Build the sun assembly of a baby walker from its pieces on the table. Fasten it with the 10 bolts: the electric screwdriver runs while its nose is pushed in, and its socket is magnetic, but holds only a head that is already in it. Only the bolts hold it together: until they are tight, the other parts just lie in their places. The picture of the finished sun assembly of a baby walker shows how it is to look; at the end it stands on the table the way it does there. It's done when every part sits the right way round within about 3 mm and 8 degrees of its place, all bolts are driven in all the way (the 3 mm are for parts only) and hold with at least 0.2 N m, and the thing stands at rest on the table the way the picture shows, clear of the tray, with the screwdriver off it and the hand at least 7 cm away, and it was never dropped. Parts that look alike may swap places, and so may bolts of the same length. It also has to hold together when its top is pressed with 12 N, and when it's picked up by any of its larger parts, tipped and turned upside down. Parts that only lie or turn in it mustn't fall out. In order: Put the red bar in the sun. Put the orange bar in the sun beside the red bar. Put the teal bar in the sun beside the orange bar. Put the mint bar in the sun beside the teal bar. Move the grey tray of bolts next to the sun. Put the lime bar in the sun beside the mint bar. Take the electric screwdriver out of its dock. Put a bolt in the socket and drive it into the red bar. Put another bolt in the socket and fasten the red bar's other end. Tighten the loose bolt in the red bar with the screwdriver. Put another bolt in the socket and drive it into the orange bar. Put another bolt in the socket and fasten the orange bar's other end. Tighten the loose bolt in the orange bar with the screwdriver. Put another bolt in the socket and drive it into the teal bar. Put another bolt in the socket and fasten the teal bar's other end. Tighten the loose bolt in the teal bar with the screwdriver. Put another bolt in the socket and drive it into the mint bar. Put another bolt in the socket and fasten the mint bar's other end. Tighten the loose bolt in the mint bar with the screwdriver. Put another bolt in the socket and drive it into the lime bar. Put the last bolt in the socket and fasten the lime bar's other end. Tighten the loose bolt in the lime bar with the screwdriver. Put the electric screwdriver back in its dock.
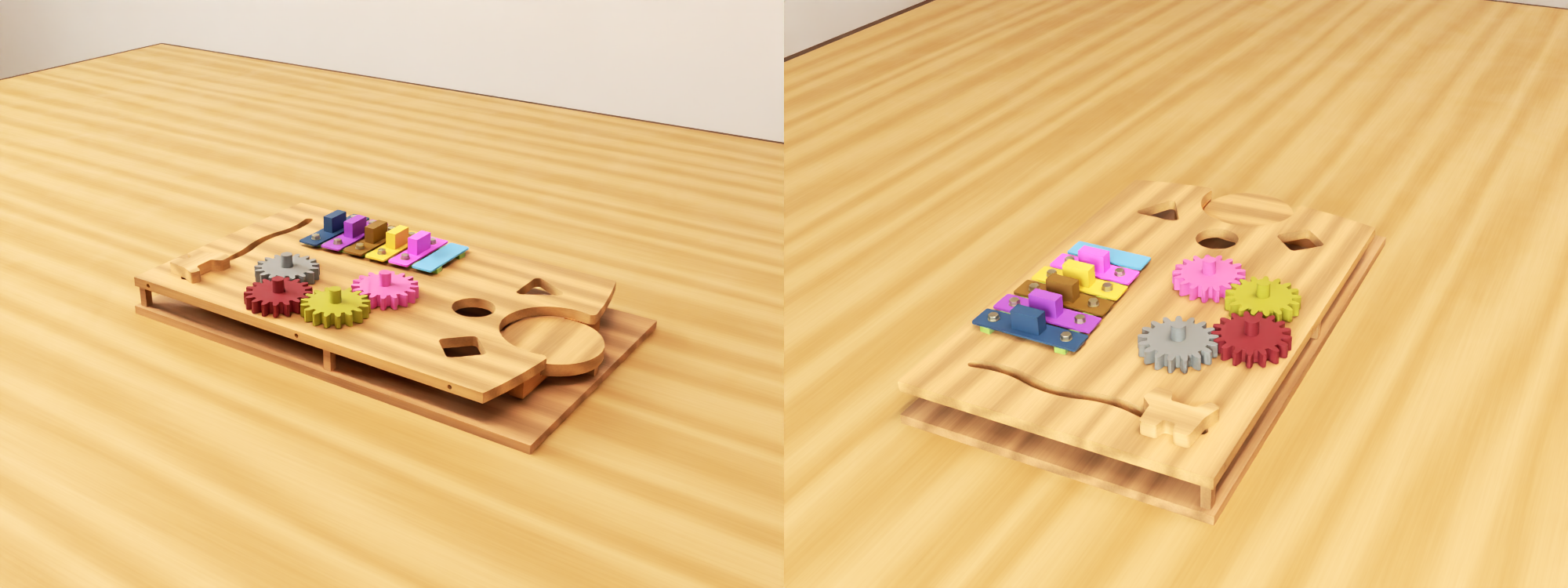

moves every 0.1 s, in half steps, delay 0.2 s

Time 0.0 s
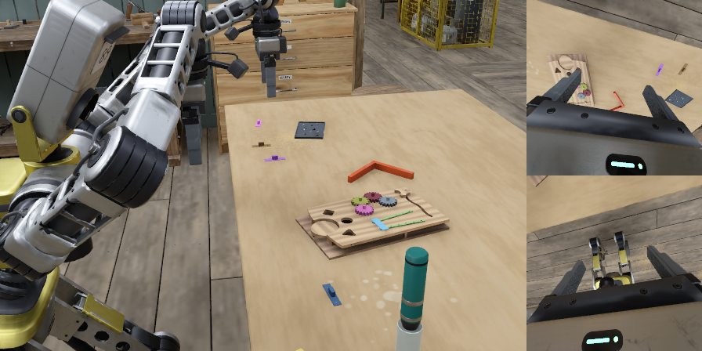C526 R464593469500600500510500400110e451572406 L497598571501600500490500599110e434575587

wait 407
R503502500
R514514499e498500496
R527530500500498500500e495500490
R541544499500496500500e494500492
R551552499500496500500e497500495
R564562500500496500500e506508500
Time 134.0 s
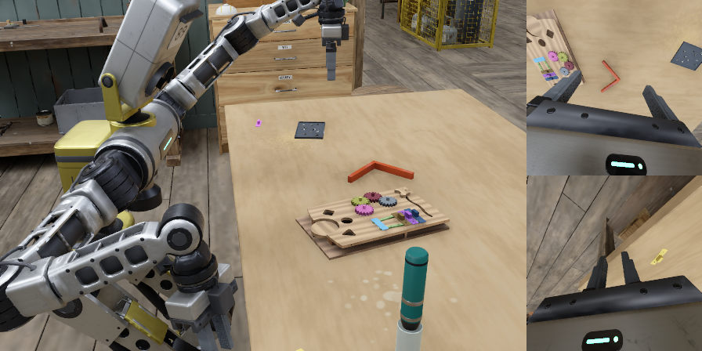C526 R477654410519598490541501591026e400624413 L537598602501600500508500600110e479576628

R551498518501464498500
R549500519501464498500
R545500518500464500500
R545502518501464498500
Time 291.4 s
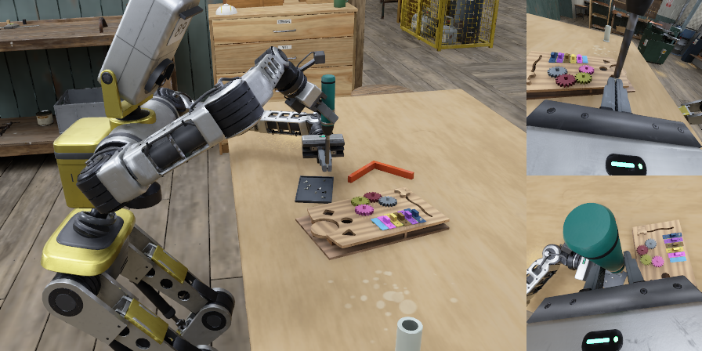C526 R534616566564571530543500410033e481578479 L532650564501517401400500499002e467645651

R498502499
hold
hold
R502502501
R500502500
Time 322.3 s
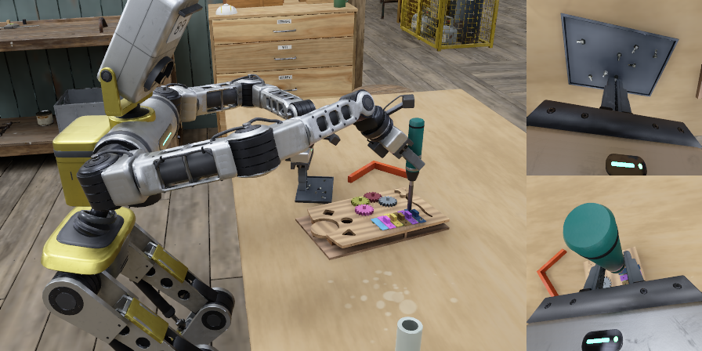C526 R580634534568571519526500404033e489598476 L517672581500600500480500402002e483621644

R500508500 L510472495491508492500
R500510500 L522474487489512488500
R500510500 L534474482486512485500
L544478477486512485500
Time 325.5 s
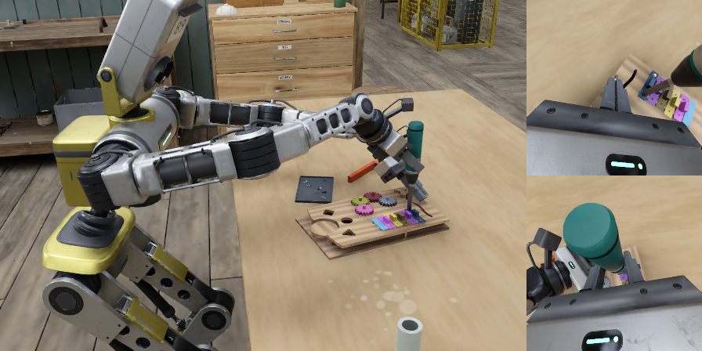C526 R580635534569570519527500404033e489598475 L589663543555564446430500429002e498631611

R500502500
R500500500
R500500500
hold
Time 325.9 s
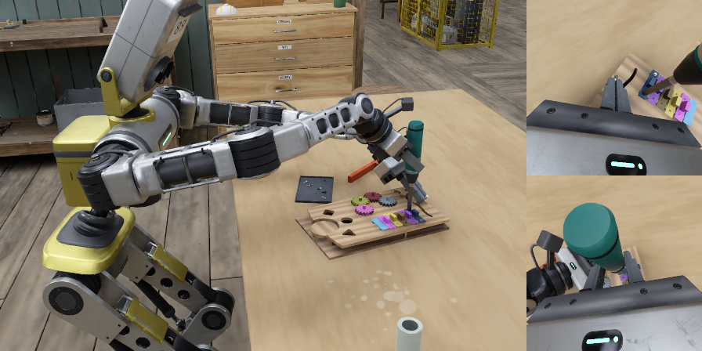C526 R580635534569570519527500404033e489598475 L589663543555564446430500429002e497631611

hold
R500502500
hold
hold
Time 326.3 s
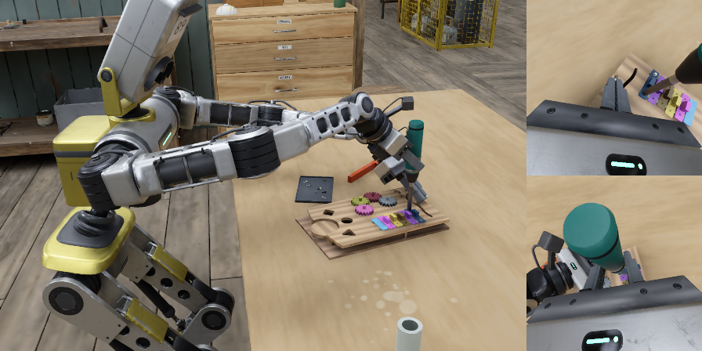C526 R580635534569570519527500404033e489598475 L589663543555564446430500429002e497631611

hold
hold
hold
hold
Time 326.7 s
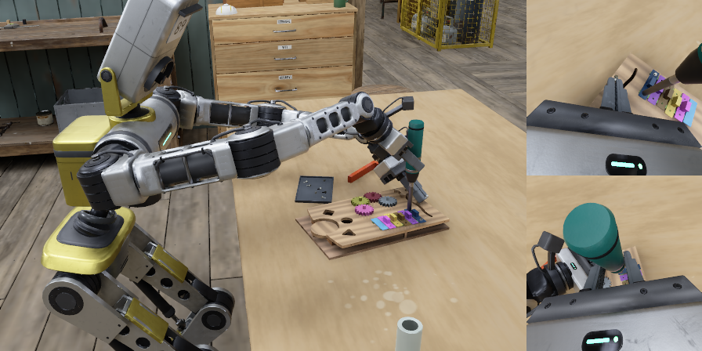C526 R580635534568570519527500404033e489598475 L589663543555564446430500429002e497631611

hold
hold
hold
hold
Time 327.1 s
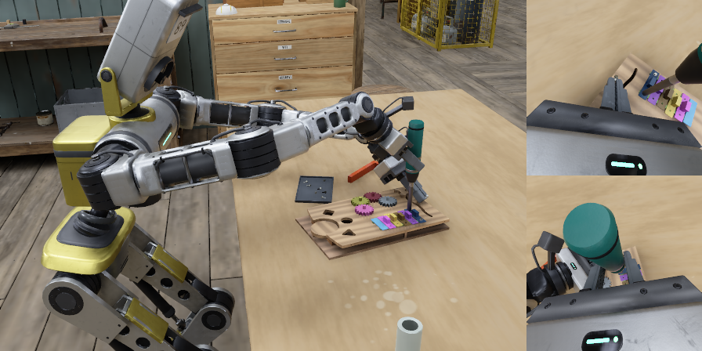C526 R580635534568570519526500404033e489598475 L589663543555564446430500429002e497631611

hold
hold
hold
hold
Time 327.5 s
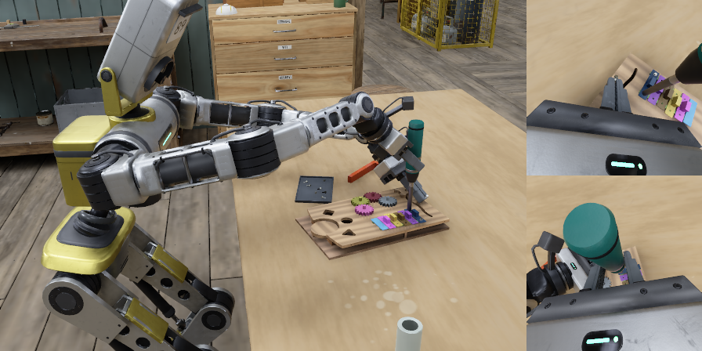C526 R580635534568570519526500404033e489598475 L589663543555564446430500429002e497631611

hold
hold
hold
hold
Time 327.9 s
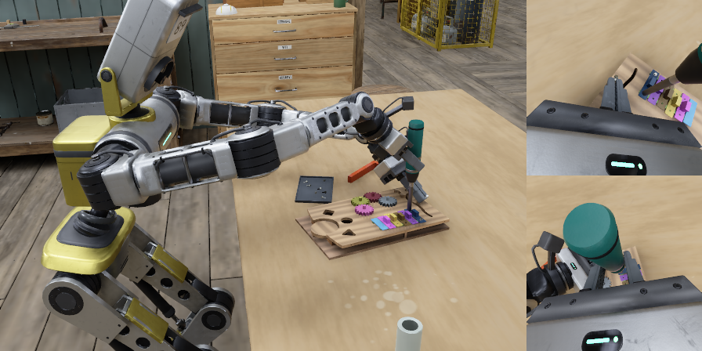C526 R580635534569570519526500404033e489598475 L589663543555564446430500429002e497631611

hold
hold
hold
hold
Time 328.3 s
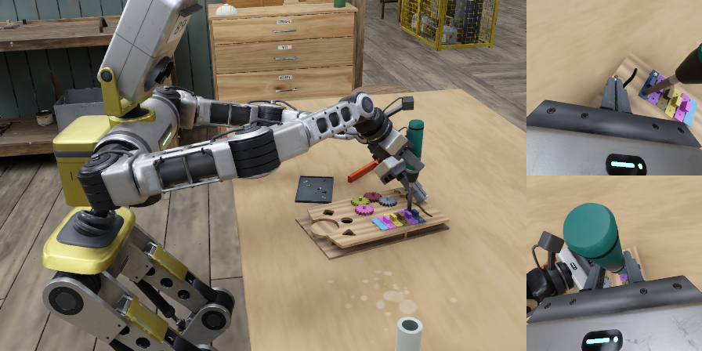C526 R580635534569570519526500404033e489598475 L589663543555564446430500429002e497631611

hold
hold
hold
hold
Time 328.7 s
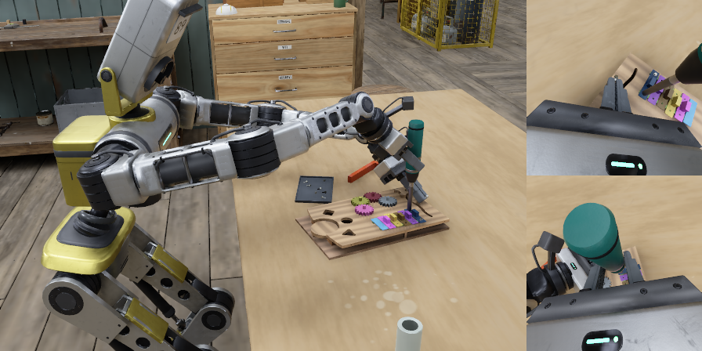C526 R580635534569570519526500404033e489598475 L589663543555564446430500429002e497631611

hold
hold
hold
hold
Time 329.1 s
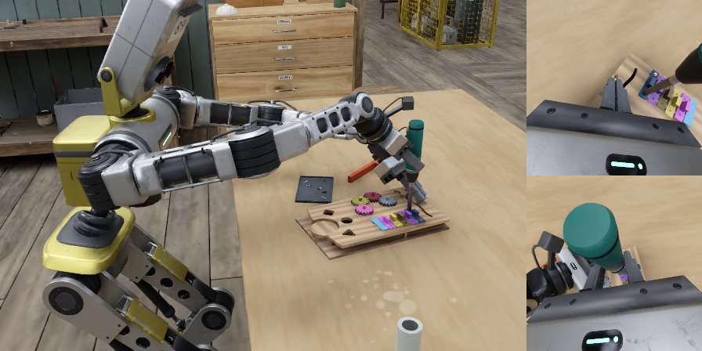C526 R580635534569570519526500404033e489598475 L589663543555564446430500429002e497631611

hold
hold
hold
hold
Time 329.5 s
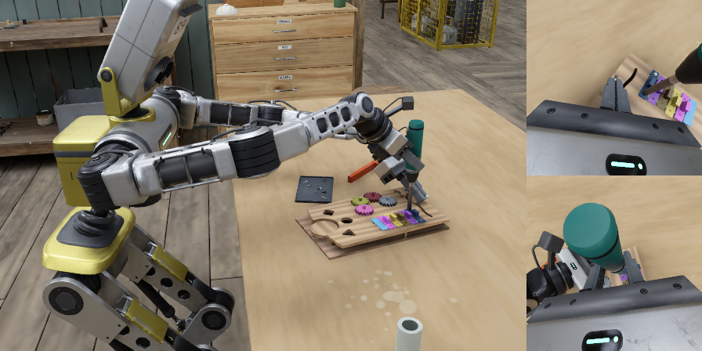C526 R580635534569570519526500404033e489598475 L589663543555564446430500429002e497631611

hold
hold
hold
hold
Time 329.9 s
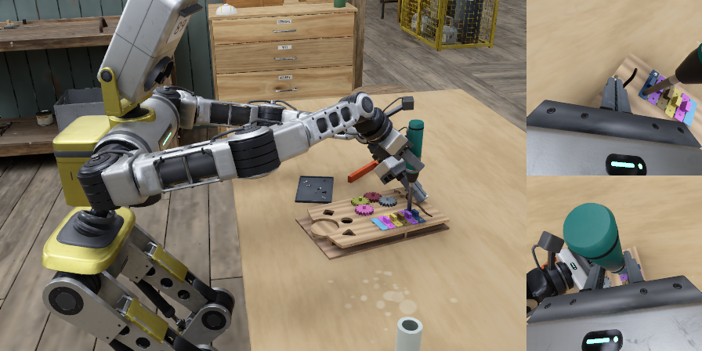C526 R580635534569570519526500404033e489598475 L589663543555564446430500429002e497631611

hold
hold
hold
L500502500
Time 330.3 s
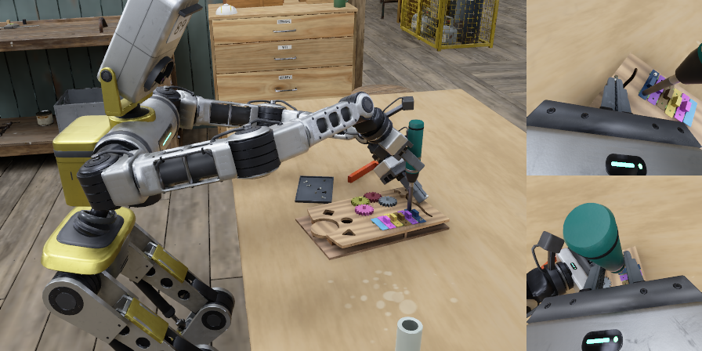C526 R580635534568570519526500404033e489598475 L589663543555564446430500429002e497631611

R499502502499498502500 L500504500
R499502502499494502500 L502506501
R500502500500492503500 L502506501
R500500500502492501500 L500504500
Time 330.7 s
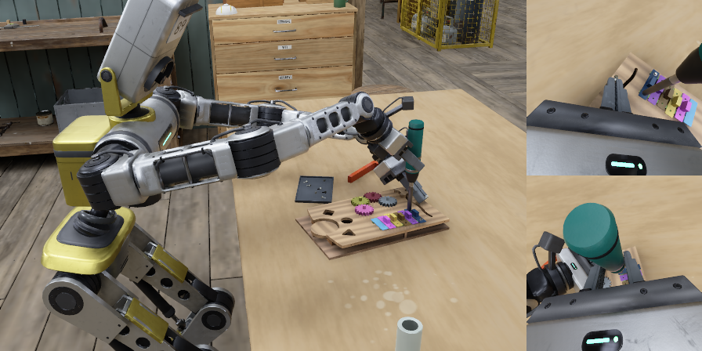C526 R580635535568570519528500404033e489598475 L589664543555564446430500429002e497632611

hold
R500498500
R500496500
R500492500
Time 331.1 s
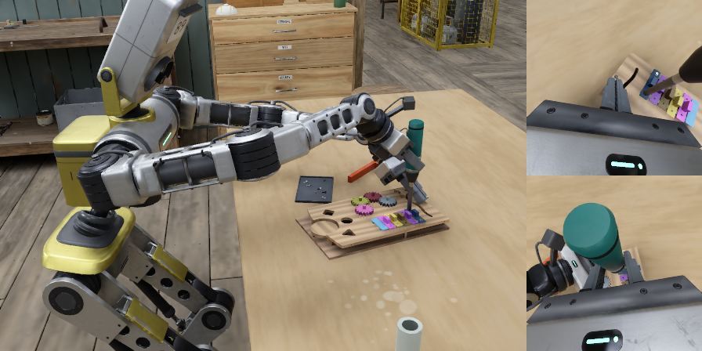C526 R580634535567570523532500405033e489599474 L589664544555564446430500429002e497632611

R500488500
R500484500
R498472499500500500500
R502466494
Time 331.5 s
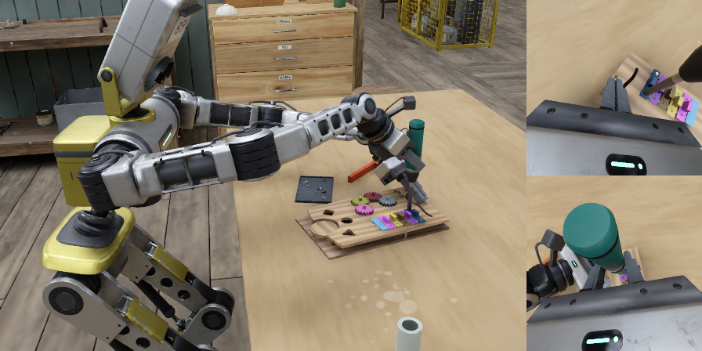C526 R580633534567571523532500405033e489598474 L589664544555564446430500429002e497632611

R512470474500504500500
R519484451500506500500
R519500448501508498500
R516514458
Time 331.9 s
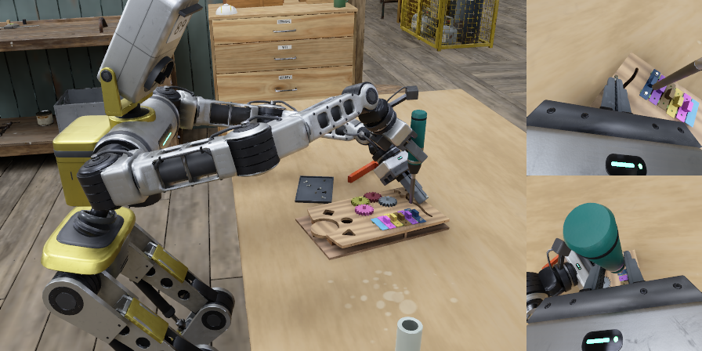C526 R581628531567571521530500405033e488596474 L589664544555564446430500429002e497632611

R508518478498504499500
R502514491
R498510499
R498506499
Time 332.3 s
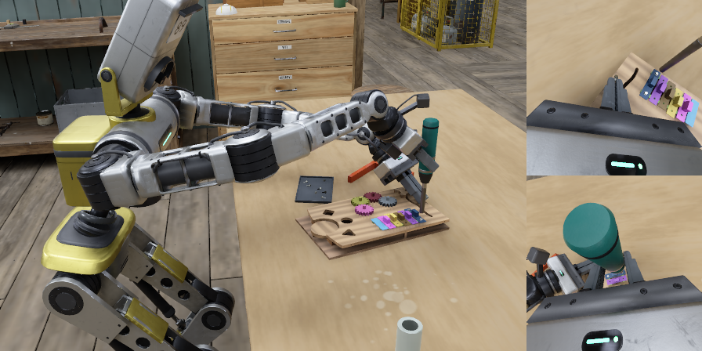C526 R584631523568571519526500404033e488598471 L589664544555564446430500429002e497632611

R500502500
hold
R500500500
hold
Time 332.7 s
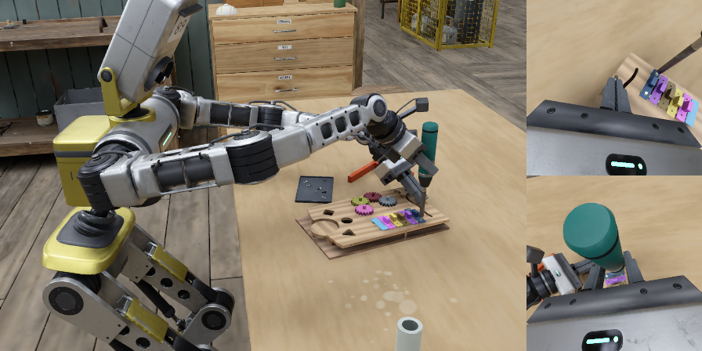C526 R584632523568571518526500403033e488598471 L589664544555564446430500429002e497632611

hold
hold
hold
hold
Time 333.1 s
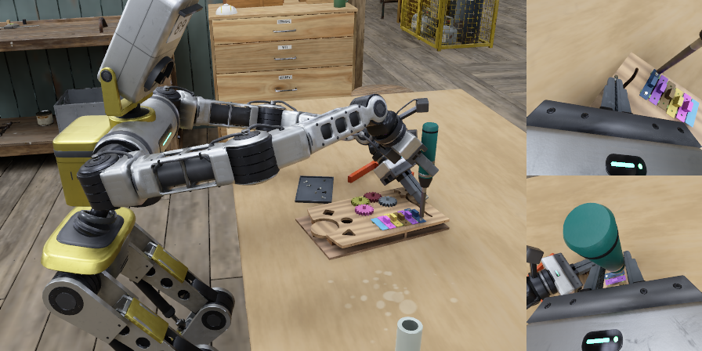C526 R584632523568571518526500403033e488599471 L589664544555564446430500429002e497632611

hold
hold
hold
hold
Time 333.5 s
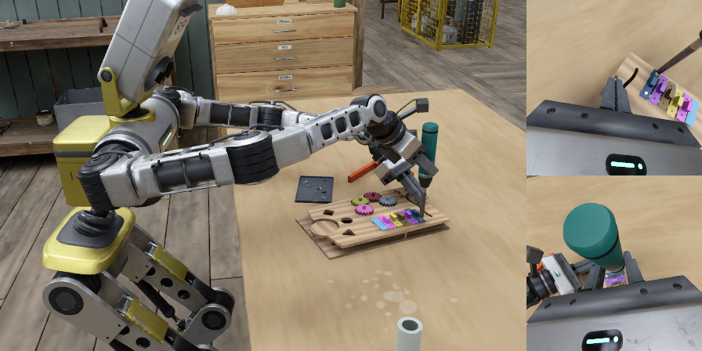C526 R584632523568571518526500403033e488599471 L589664544555564446430500429002e497632611

hold
hold
hold
hold
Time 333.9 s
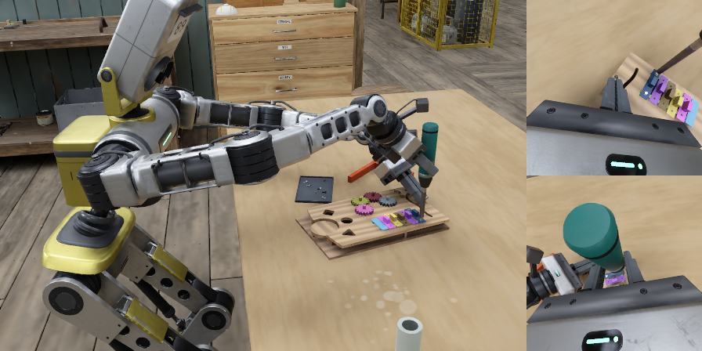C526 R584632523568571518526500403033e488598471 L589664544555564446430500429002e497632611

hold
hold
hold
hold
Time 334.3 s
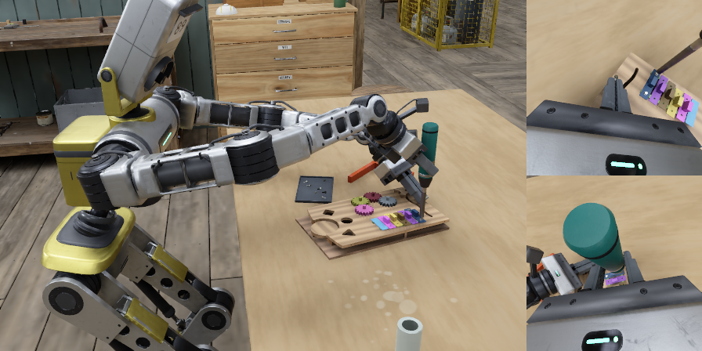C526 R584632523568571518526500403033e488598471 L589664544555564446430500429002e497632611

hold
hold
hold
hold
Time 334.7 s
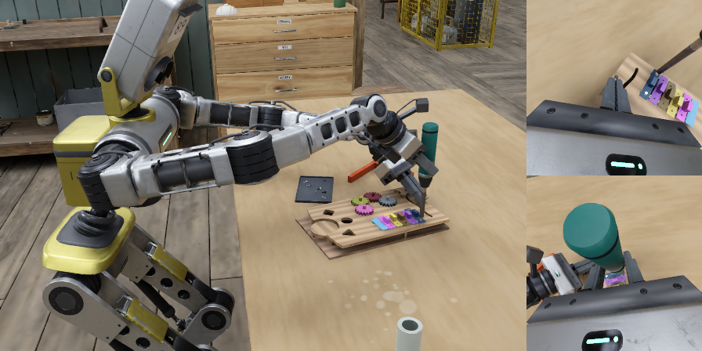C526 R584632523568571518526500403033e488598471 L589664544555564446430500429002e497632611

hold
hold
hold
hold
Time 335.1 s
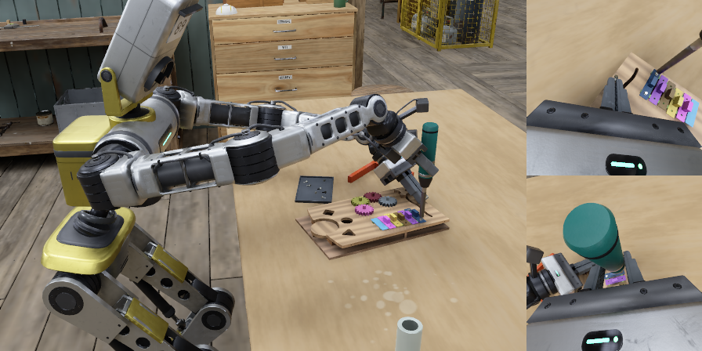C526 R584632523568571518526500403033e488598471 L589664544555564446430500429002e497632611

hold
hold
hold
hold
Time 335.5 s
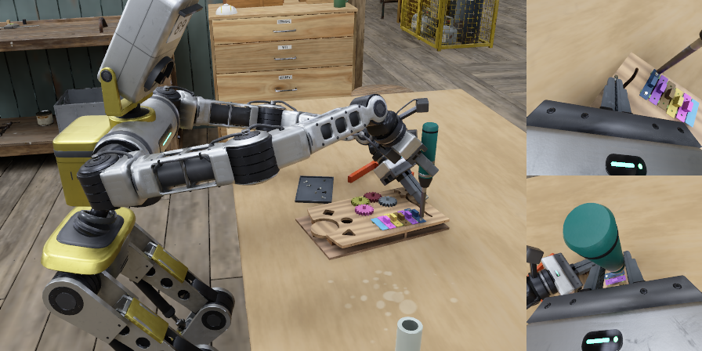C526 R584632523568571518526500403033e488598471 L589664544555564446430500429002e497632611

hold
hold
hold
hold
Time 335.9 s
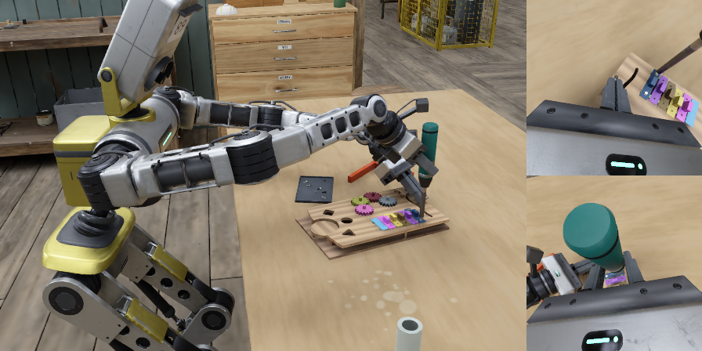C526 R584632523568571518526500403033e488598471 L589664544555564446430500429002e497632611

hold
hold
hold
hold
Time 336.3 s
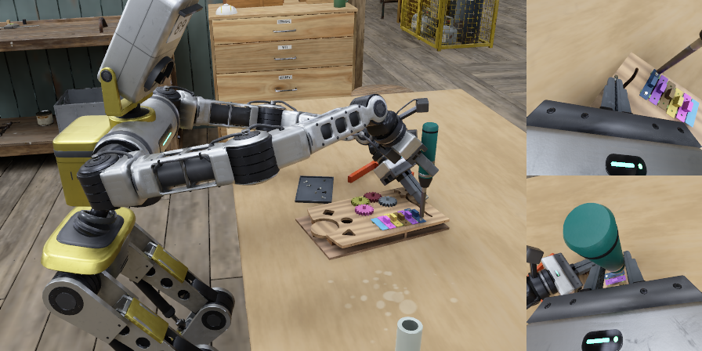C526 R584632523568571518526500403033e488598471 L589664544555564446430500429002e497632611

hold
hold
R500500500
R499502502
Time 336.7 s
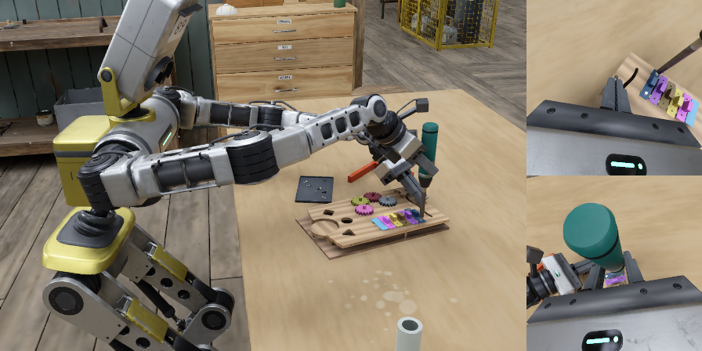C526 R584632523568571518526500403033e488598471 L589664544555564446430500429002e497632611

R499502502
R500502500
R500502500
hold
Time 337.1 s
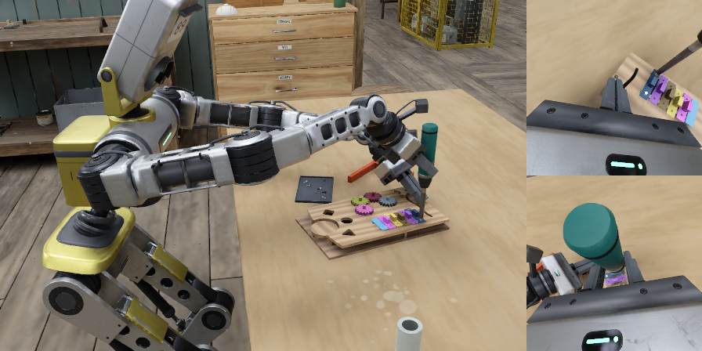C526 R584633523568571518526500403033e488599471 L589664544555564446430500429002e497632611

R500500500
R500500500
R499500502
R499500502
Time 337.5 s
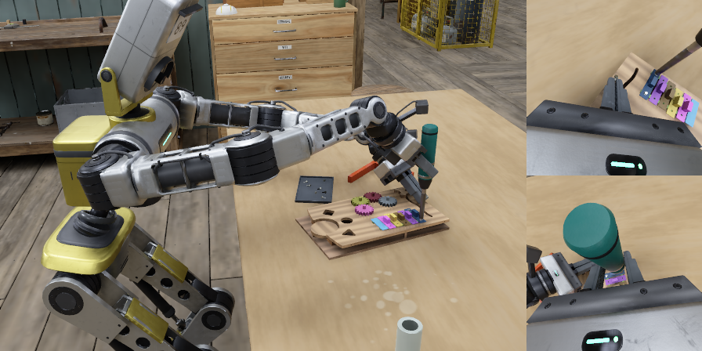C526 R584633523568571518526500403033e488599470 L589664544555564446430500429002e497632611

R500500500
R500500500
hold
hold
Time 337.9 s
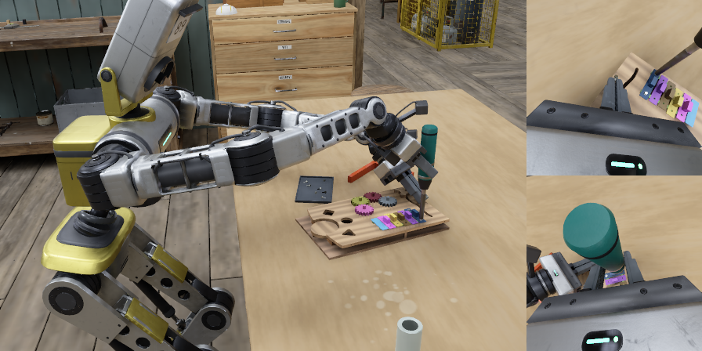C526 R584634523568571518526500403033e489599470 L589664544555564446430500429002e497632611

R500498500
hold
R499498502
hold
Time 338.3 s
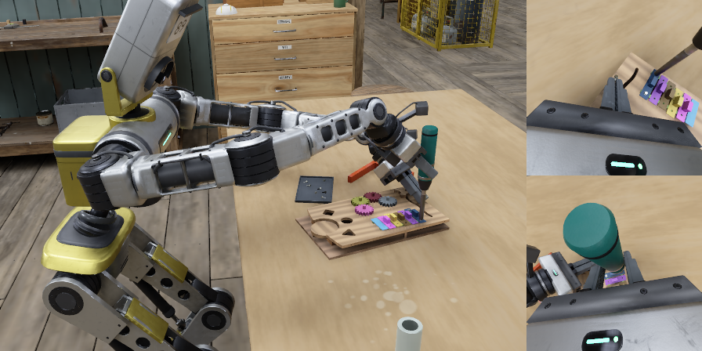C526 R584634523568571518526500403033e489599470 L589664544555564446430500429002e497632611

R500500500
R500504500
R500506500
R500510500
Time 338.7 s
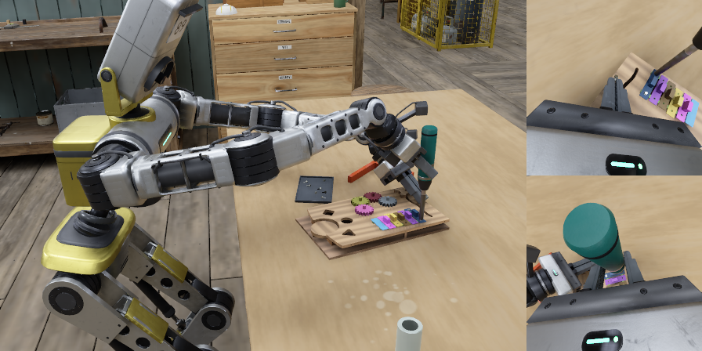C526 R584634523568571518526500403033e489599470 L589664544555564446430500429002e497632611

R500512500
R500512500
R500512500
L500504500500500500500
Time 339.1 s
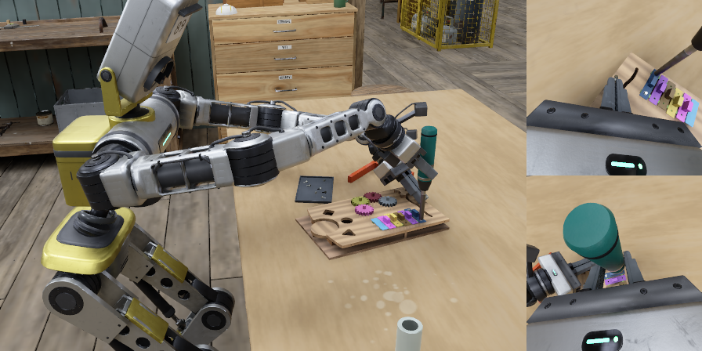C526 R584634523569570518526500403033e488599470 L589664544555564446430500429002e497632611

hold
hold
hold
hold
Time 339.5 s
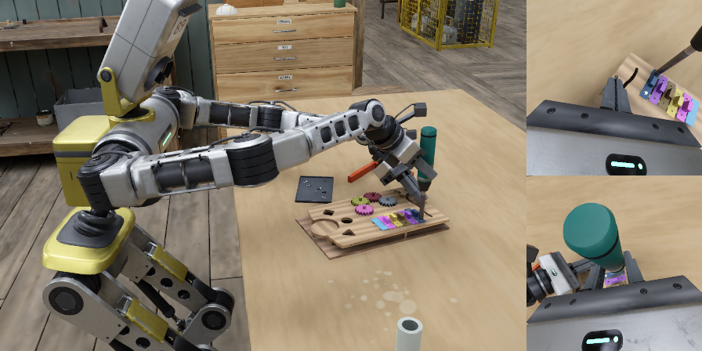C526 R584635523569570518526500404033e488600470 L589664544555564446430500428002e497632611

R501512498
hold
hold
hold
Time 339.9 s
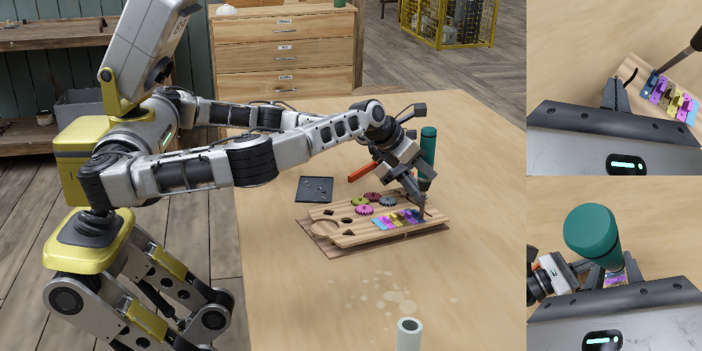C526 R584635523569570519526500404033e488600470 L589664544555564446430500428002e497632611

hold
R500510500
hold
R500512500
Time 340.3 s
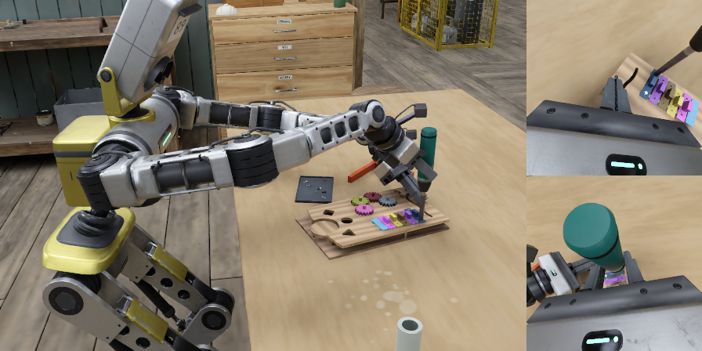C526 R584635523569570519526500404033e488600470 L589664544555564446430500428002e497632611

R500512500
hold
R500510500
hold
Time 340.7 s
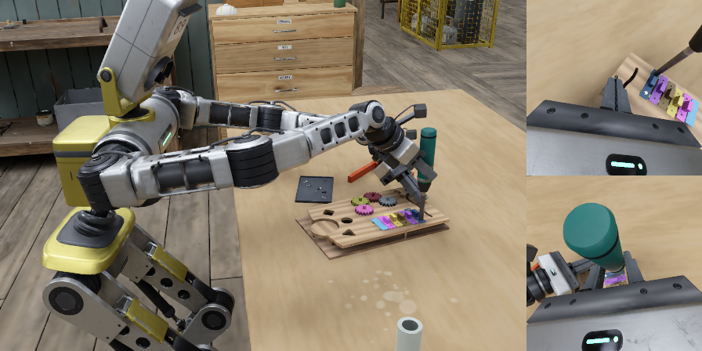C526 R584635523569570519526500404033e488600470 L589664544555564446430500429002e497632611

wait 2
R501510498
R501506498
R500502500
R500500500
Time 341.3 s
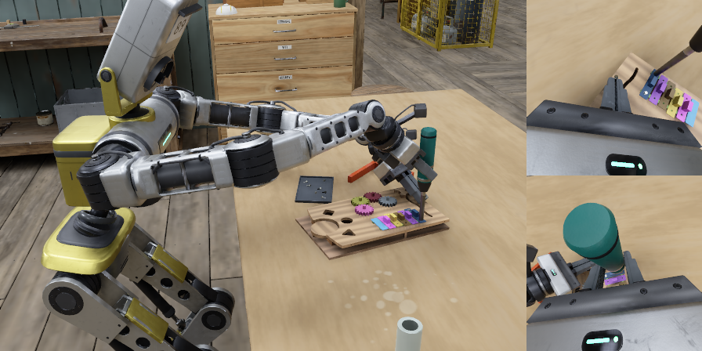C526 R584635523569570519526500404033e488600470 L589664544555564446430500429002e497632611

R500500500
hold
hold
hold
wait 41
